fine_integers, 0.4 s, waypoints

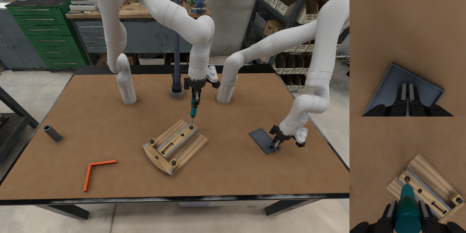R 346 74 258, 1 3 -100, 100 -5 1, 34. L 452 507 28, 0 0 -100, 77 -64 0, 2. Camera 879 -33 772, -65 1 -76, 2 100 0
34609,7402,25782,-22630,-21552,-441,3380,45171,50677,2800,-28438,-13317,-34,178

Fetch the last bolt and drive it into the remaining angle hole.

34665,7246,25632,-22586,-21494,-464,0,45031,50018,4563,-28430,-13742,54,0
